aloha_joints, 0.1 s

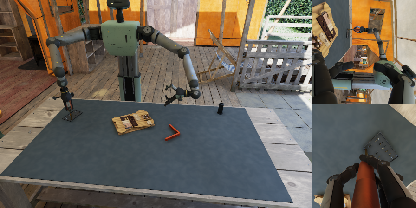R joints 86 49 -121 86 -57 0 -85, 520 -358 127, -1 0 -100, -84 -54 1, 27, tips 0 -18 144, 23 -1 146, 0 27 145, -23 1 146. L joints 48 66 -91 54 -2 102 -136, 449 409 270, -1 -100 0, 0 0 100, 43, tips 0 31 129, 23 -100 131, 0 -30 130, -23 -102 129. Torso joints 870. Base. Camera 1809 476 987, -85 -9 -52, -10 100 0
[0.837, 1.146, -1.596, 0.945, -0.042, 1.774, -2.368, 0.34, 0.000, 0.031, 0.129, 0.023, -0.100, 0.131, 0.000, -0.030, 0.130, -0.023, -0.102, 0.129, 1.510, 0.853, -2.105, 1.505, -0.995, 0.004, -1.481, 0.22, 0.000, -0.018, 0.144, 0.023, -0.001, 0.146, 0.000, 0.027, 0.145, -0.023, 0.001, 0.146, 0.870, 0.000, 0.000, 0.000]

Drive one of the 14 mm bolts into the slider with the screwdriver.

[0.837, 1.146, -1.596, 0.944, -0.041, 1.775, -2.368, 0.35, 0.000, 0.032, 0.129, 0.023, -0.103, 0.128, 0.000, -0.030, 0.130, -0.023, -0.102, 0.129, 1.509, 0.859, -2.103, 1.509, -0.988, 0.006, -1.485, 0.10, 0.000, 0.007, 0.132, 0.023, -0.001, 0.146, 0.000, -0.004, 0.133, -0.023, -0.002, 0.144, 0.870, 0.000, 0.000, 0.000]
